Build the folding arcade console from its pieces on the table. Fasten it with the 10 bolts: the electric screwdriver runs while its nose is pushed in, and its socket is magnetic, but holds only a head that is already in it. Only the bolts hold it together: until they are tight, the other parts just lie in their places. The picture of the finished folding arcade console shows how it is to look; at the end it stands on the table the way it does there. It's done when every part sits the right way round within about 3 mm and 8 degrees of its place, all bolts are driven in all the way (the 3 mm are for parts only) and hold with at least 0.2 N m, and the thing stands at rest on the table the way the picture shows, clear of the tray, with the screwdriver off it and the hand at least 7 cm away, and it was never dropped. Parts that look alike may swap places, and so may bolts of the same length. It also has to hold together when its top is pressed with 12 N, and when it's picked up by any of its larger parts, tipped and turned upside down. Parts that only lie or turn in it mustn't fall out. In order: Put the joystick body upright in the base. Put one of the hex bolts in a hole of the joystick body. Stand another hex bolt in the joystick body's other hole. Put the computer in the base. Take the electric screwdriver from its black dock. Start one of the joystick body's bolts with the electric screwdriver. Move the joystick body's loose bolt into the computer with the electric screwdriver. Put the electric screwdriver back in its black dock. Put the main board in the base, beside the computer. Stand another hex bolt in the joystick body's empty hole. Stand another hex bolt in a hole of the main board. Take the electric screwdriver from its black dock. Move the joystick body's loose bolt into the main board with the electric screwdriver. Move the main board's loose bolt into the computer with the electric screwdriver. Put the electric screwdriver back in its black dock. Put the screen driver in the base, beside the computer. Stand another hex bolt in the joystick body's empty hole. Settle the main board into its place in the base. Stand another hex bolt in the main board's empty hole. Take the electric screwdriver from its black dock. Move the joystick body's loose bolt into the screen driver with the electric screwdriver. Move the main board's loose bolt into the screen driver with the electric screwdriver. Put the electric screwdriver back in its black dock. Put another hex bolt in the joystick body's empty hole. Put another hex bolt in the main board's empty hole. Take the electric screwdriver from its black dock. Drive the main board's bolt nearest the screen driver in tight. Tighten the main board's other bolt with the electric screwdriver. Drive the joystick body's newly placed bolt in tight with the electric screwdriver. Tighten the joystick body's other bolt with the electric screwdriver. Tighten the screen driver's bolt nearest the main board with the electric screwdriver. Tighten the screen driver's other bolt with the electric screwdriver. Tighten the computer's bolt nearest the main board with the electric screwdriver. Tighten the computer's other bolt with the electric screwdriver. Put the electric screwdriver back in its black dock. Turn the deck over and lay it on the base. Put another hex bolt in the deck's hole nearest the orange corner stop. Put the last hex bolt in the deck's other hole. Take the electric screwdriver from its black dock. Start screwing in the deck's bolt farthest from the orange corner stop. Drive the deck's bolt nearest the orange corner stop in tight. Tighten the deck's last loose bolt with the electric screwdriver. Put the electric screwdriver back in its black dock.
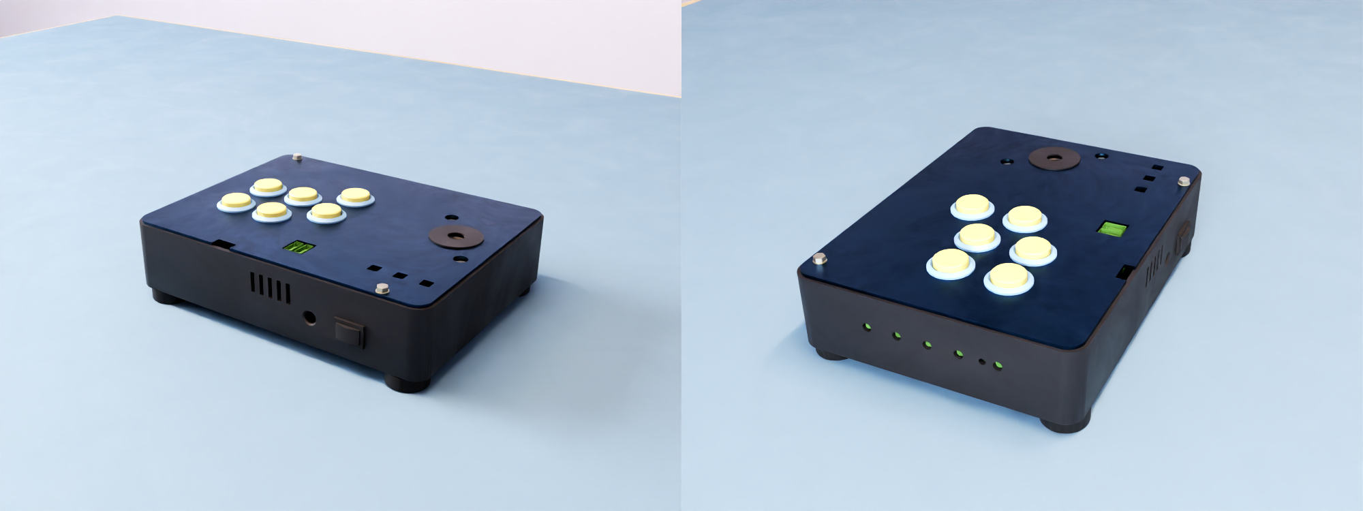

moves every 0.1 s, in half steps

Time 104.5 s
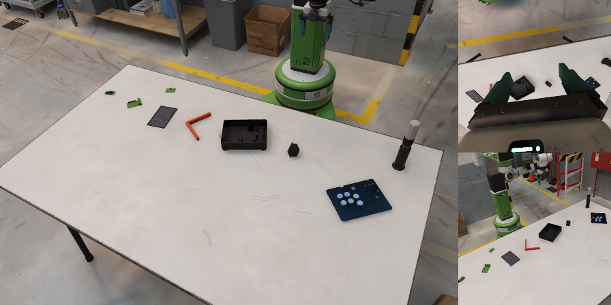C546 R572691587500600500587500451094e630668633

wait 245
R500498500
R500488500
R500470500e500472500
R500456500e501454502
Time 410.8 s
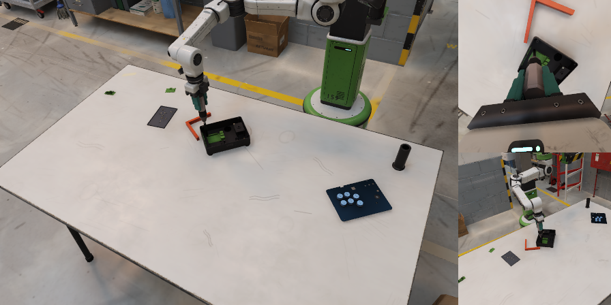C546 R452735543503600498557500582033e493658612

hold
hold
hold
hold
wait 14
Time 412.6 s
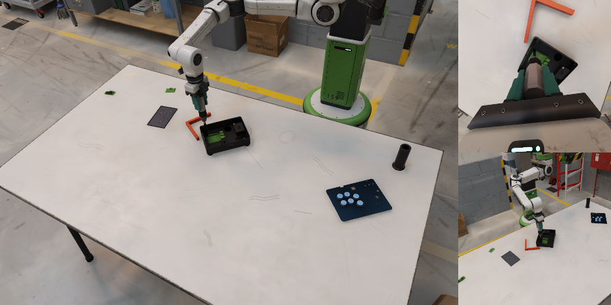C546 R452735543503600498557500582033e493658612

hold
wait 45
R499502503
R495500507496500497500
R489500514492500493500
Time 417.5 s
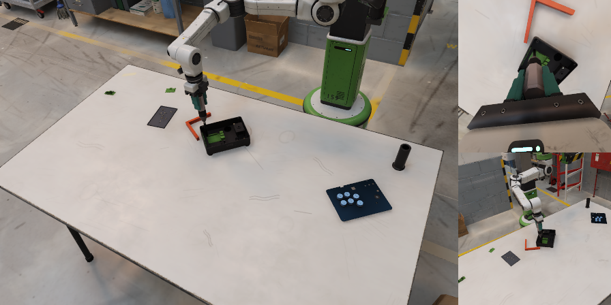C546 R451735544505600496557501582033e493659613

R484502522487500488500
R479502529484500486500
R472504534480500483500
R469506536478500480500
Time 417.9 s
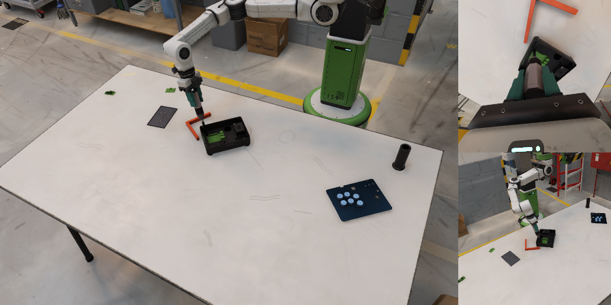C546 R446736550516597482557506582033e495665617

R469510536478500480500
R473512531479500481500
R479510524484500486500
R486508516488500490500
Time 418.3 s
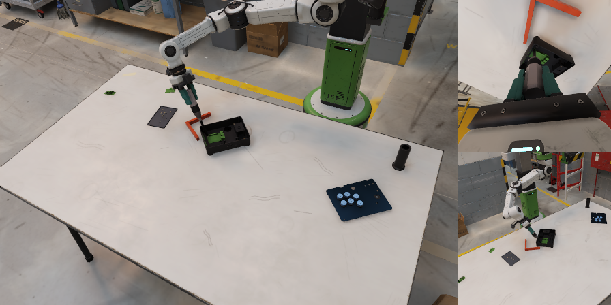C546 R441739556529590468558510581033e495674615

R492504506
R496500502
R498494501
R497490504
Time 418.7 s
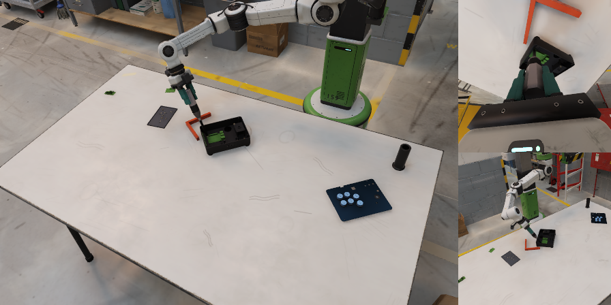C546 R440739557530589467558510581033e495675614

R496486506
R496482506
R493472508
R494460510
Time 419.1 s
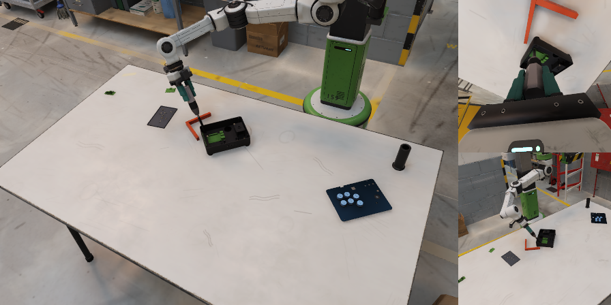C546 R439735558530590467558511580033e495673615

R505448509498496501500
R521446503497492504500
R545456486498490505500
R566470471499488507500
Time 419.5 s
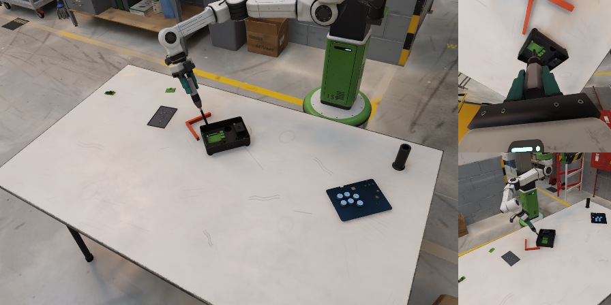C546 R445725557528590468553513584033e496668621

R579476462499484507500
R586478461499482507500
R588480457497482508500
R590478457497482508500
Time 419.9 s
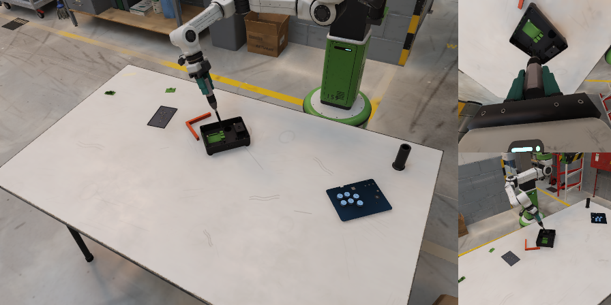C546 R463721548526592471541517590033e500664629

R592478456500480509500
R592478456500480509500
R592478456499480507500
R595478457499482507500e496490493
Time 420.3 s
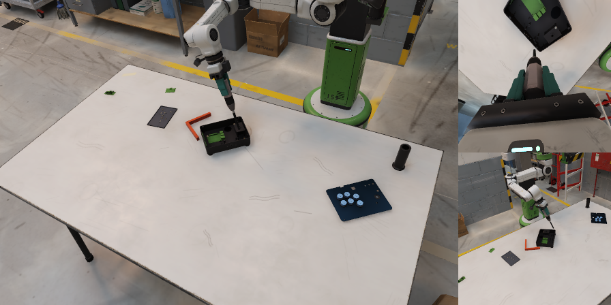C546 R483717539524594475526519595033e501660630

R595478457499482507500
R593478457499480507500
R591478454499480507500
R592480451499480507500
